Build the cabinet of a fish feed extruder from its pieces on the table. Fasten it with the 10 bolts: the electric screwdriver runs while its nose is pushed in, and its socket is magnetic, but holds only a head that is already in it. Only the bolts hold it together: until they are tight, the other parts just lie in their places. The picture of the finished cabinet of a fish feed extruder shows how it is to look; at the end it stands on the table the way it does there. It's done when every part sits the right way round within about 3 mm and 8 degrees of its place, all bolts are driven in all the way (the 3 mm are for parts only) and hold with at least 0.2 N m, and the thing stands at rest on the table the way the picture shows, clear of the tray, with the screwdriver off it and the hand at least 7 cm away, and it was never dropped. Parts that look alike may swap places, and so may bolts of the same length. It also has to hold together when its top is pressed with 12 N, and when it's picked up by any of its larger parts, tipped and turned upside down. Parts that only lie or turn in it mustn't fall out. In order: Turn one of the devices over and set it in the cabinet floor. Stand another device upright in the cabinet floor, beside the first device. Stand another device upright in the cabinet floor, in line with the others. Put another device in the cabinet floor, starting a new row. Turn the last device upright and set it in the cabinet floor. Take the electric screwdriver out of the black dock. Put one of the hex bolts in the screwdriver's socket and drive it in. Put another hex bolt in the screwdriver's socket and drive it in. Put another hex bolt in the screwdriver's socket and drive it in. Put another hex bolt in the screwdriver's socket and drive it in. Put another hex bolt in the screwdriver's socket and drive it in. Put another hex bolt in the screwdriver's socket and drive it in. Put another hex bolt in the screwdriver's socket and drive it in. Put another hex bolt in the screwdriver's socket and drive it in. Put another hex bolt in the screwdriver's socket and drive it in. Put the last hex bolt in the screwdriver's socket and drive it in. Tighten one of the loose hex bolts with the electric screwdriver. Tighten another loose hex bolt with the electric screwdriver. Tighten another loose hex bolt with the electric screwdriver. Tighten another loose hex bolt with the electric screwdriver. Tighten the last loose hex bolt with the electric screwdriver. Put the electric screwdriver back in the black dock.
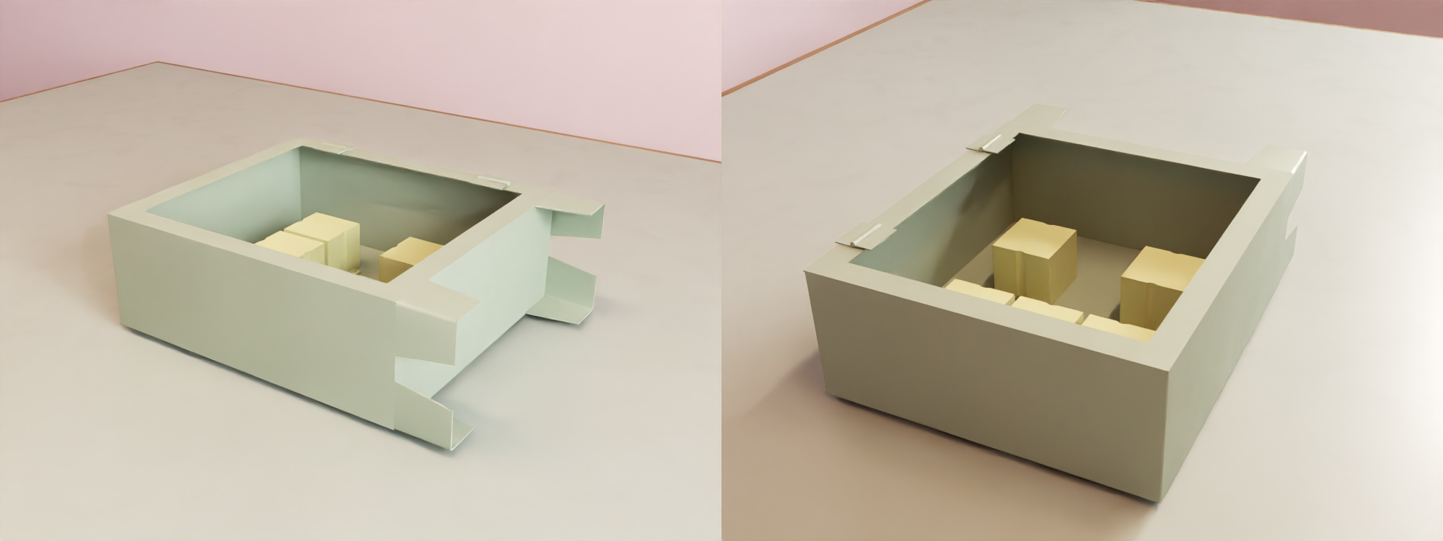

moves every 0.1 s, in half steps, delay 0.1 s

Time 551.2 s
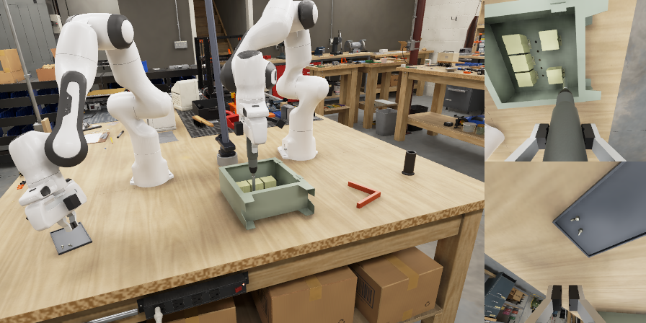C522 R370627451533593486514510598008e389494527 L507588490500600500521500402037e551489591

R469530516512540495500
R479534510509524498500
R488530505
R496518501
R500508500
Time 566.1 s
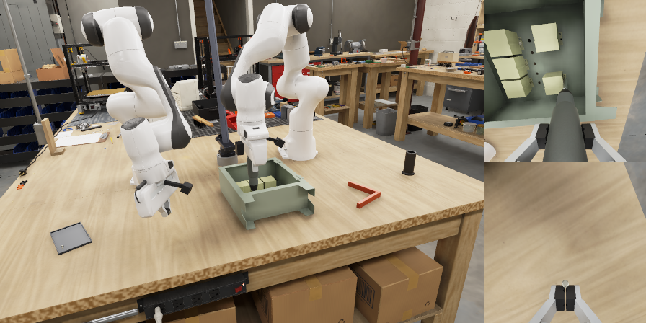C522 R439625460519598496476500403002e403491532 L506604491500600500522500402037e545493586

hold
hold
hold
hold
hold
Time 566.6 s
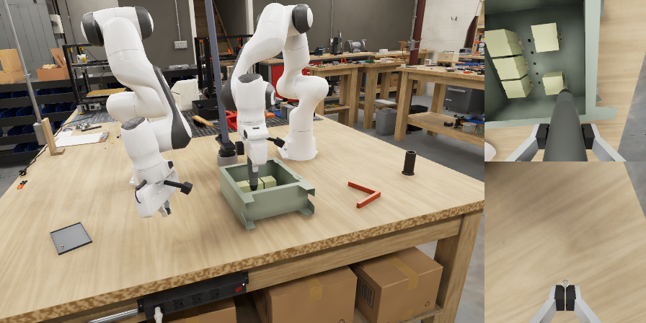C522 R439625460519598496476500403002e403491532 L506604491500600500522500402037e545493586

hold
hold
L499502498
L499494498
L502478499
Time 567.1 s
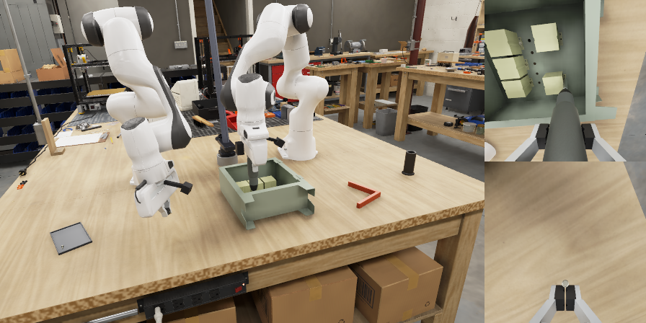C522 R439625460519598496476500403002e403491532 L506604491500600500522500402037e545493586

L503460500
L503432500
L500418503
L500404500
L500396497
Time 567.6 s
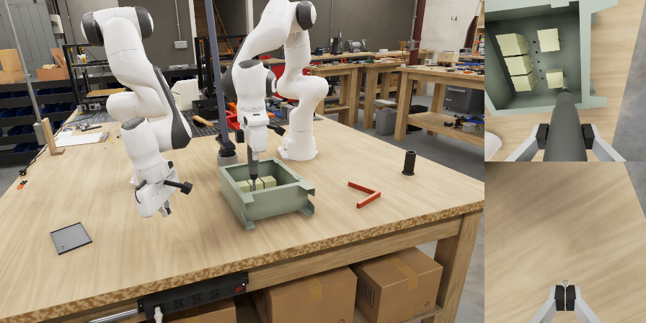C522 R439625460519598496476500403002e403491532 L507592492499600499521500402037e550490591

L493404485502506506500
L478424468504516517500
L464464452506524526500
L454500440504530533500
L451524436501532536500
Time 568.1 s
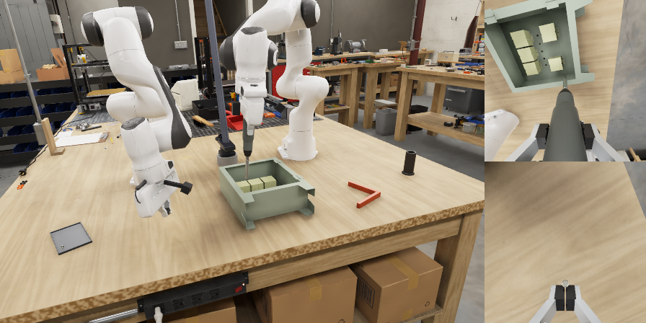C522 R439625460519598496476500403002e403491532 L503571486489599503511504401037e552489592

L454526434498530538500
L456526435497530539500e477546436
L454528434495530541500
L454526434494528542500
L457524434492526543500
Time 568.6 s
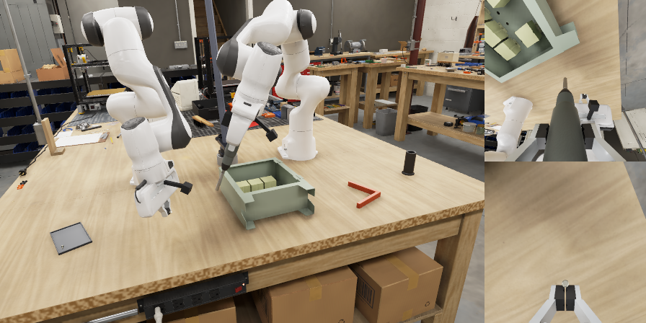C522 R439625460519598496476500403002e403491532 L490578469459591511480502402037e546500574

L457528437491524542500
L455534441490522537500
L457534458492516531500
L459532477494510521500
L465524490498504513500
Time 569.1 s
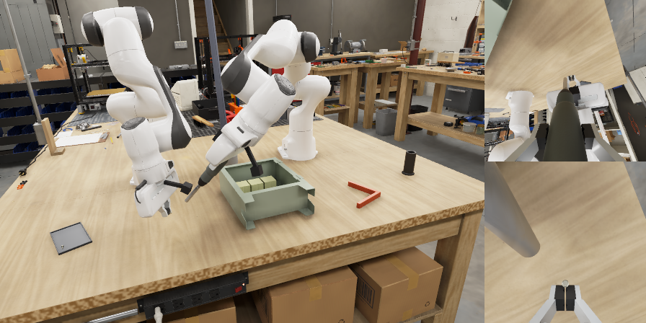C522 R439625460519598496476500403002e403491532 L479586454435574517460486409037e546518557

L477520498
L490510501
L496504501498500501500
hold
hold
